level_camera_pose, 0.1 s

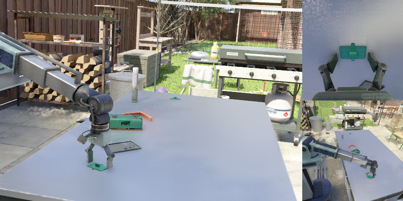R -163 545 1259, 1 100 0, -85 1 53, 83. Base. Camera 555, 1 23 97, 100 -5 0
R459636565501600500415501553083 B500500500

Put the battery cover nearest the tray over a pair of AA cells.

R459635565
